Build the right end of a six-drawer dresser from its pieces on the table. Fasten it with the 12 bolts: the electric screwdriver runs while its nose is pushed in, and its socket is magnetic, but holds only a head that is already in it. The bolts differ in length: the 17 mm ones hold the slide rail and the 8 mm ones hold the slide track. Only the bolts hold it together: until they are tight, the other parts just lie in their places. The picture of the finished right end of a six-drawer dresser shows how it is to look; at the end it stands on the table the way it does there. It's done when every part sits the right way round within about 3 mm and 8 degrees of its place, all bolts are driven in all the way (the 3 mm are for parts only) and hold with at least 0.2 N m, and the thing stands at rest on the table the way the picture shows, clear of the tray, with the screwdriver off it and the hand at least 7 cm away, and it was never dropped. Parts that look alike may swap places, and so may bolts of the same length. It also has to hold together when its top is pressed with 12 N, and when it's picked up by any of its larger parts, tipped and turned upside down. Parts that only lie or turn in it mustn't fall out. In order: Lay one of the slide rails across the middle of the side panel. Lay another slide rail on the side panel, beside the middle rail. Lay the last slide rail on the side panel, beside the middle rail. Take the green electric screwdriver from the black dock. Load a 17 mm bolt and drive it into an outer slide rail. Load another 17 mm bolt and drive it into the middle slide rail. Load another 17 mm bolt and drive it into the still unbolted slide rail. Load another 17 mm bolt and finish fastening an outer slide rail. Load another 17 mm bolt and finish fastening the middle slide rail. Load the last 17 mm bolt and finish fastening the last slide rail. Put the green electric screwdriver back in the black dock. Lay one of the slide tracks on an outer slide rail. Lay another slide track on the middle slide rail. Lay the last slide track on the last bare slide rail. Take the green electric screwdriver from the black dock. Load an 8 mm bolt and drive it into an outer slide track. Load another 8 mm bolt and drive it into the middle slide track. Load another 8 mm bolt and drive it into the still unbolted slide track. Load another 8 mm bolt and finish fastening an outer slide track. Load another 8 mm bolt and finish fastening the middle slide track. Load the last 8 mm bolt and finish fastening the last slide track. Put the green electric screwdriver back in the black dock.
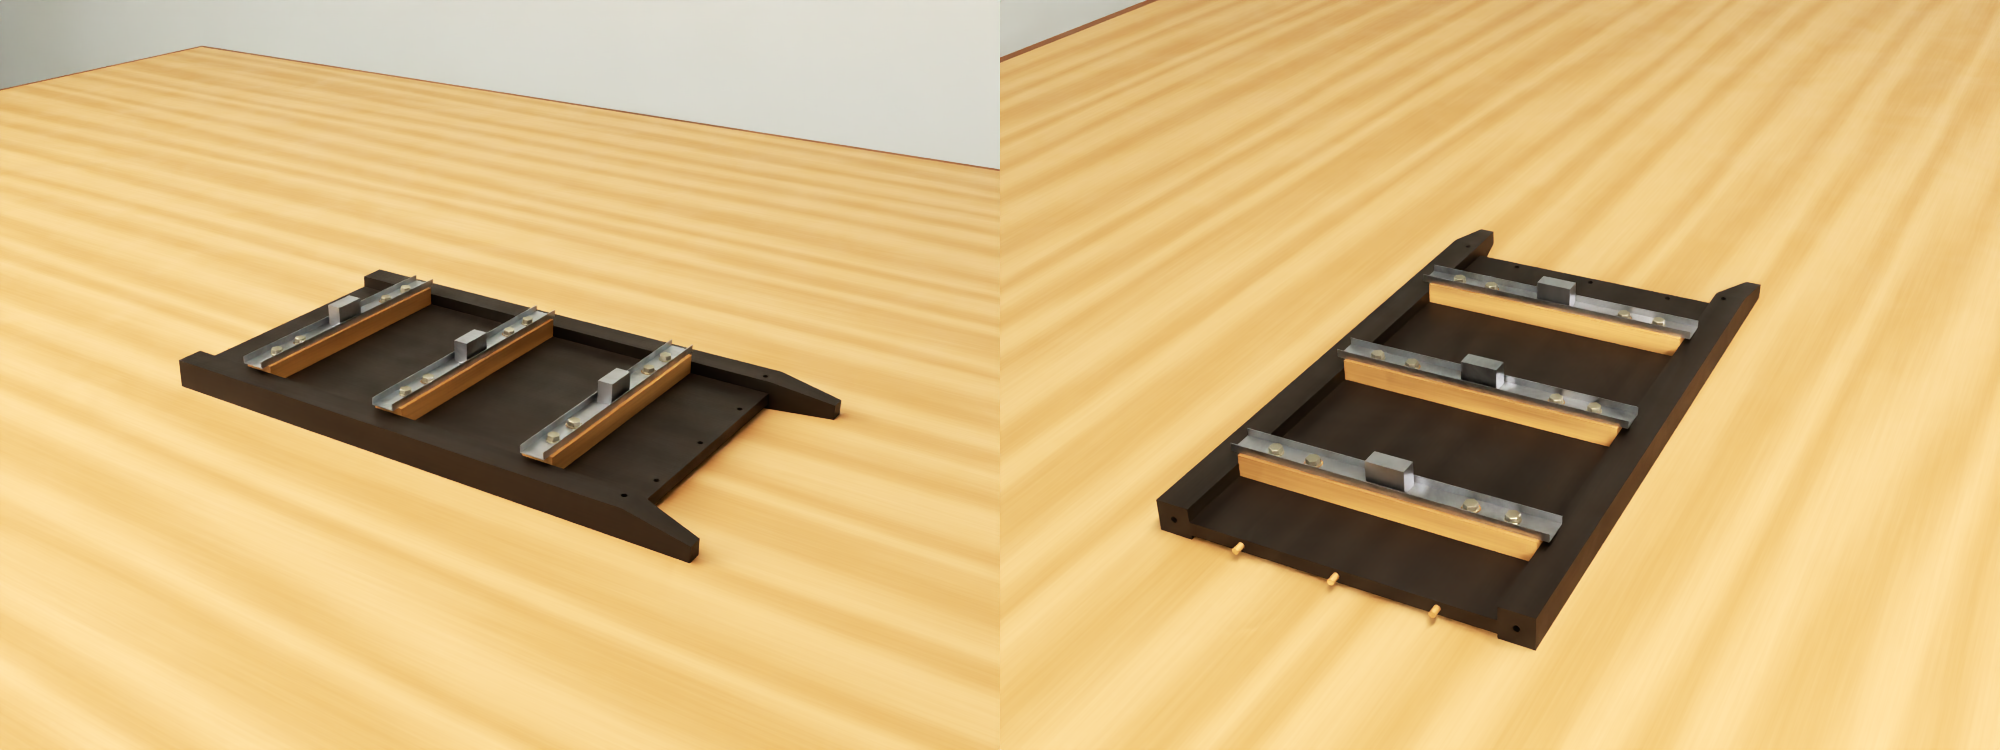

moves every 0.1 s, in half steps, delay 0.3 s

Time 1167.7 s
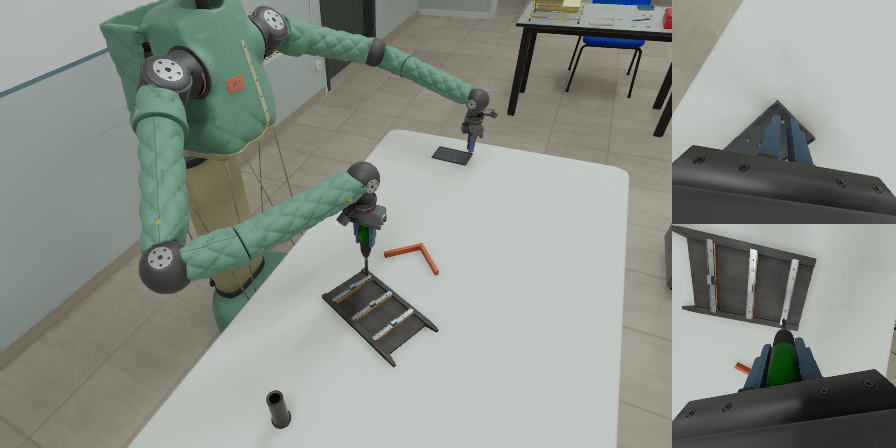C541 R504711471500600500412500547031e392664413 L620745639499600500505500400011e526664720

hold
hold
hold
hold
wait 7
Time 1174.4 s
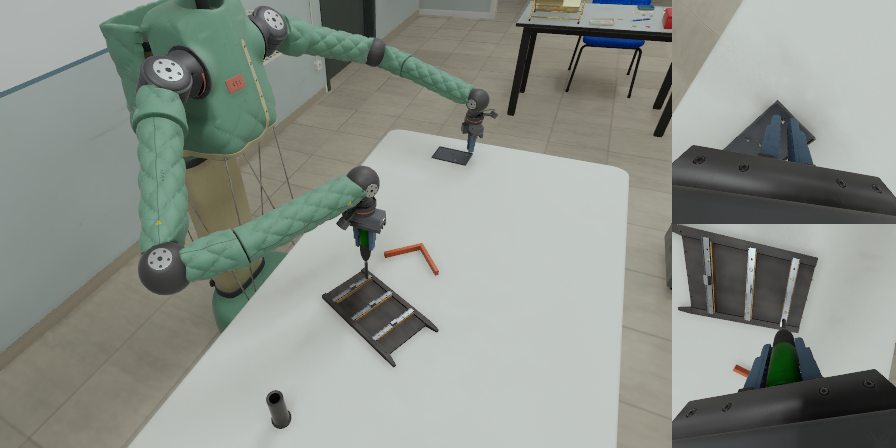C541 R504714471501600500412500547031e391666414 L620745639499600500505500400011e526664720

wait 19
R499498498
hold
hold
R497498500
hold
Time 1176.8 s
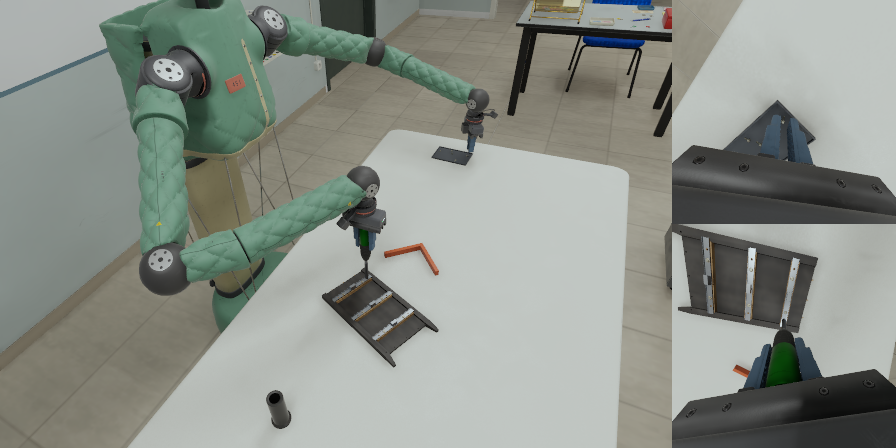C541 R504714471500600501412500547031e391667414 L620745639499600500505500400011e526663720

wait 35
R497502500
R497504500
hold
R497504500
R497506500
hold
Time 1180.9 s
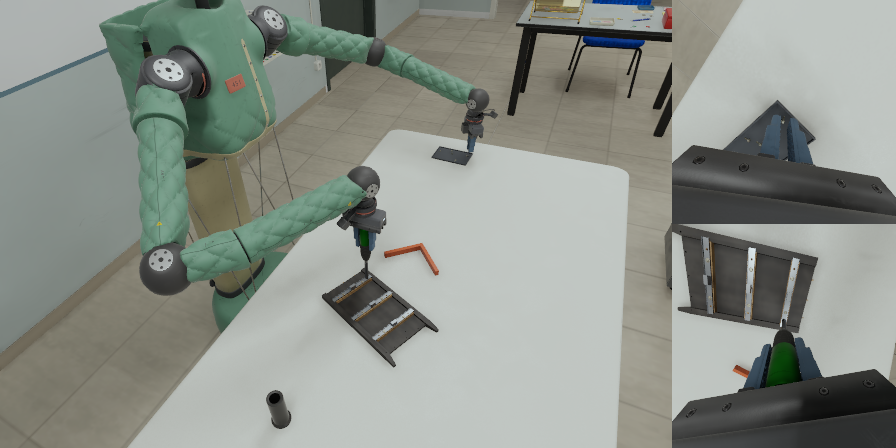C541 R504714471500600500412500547031e391667414 L620745639499600500505500400011e526663720

hold
hold
hold
hold
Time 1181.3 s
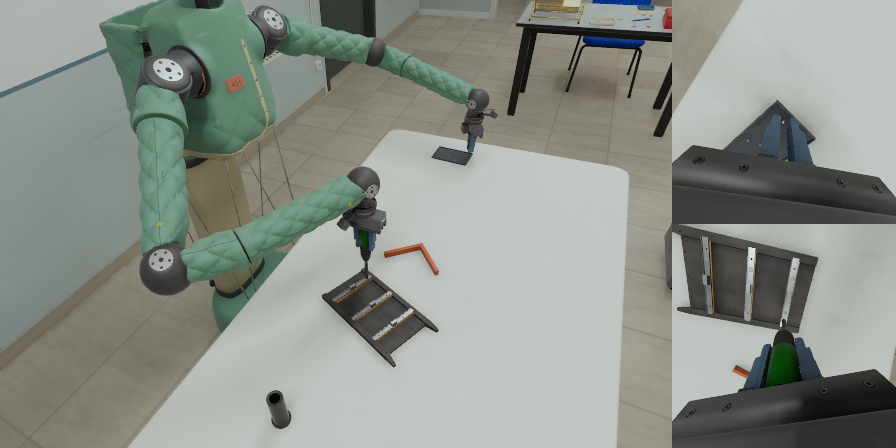C541 R504715471500600500412500547031e391667414 L620745639499600500505500400011e526664720

hold
R497504500e506526511
hold
R497506500 L494498499
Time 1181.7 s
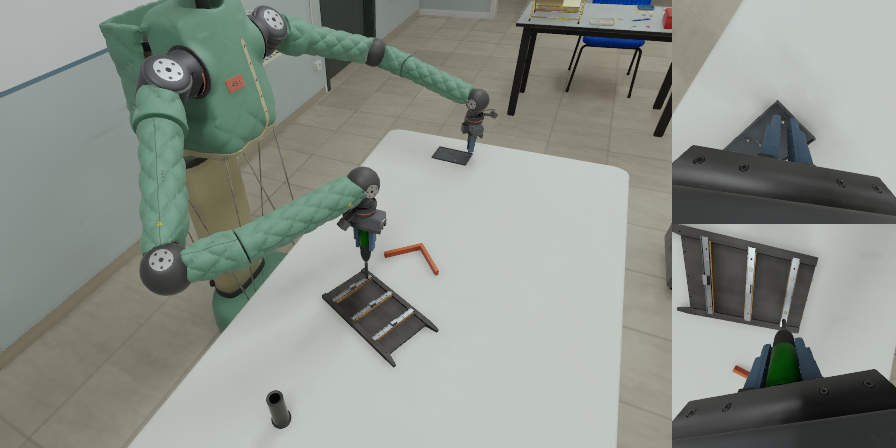C541 R504715471500600500412500547031e391667414 L620745639499600500505500400011e526664720

L492500499
L489506498
R497504500 L484512499
R497506500 L482514499
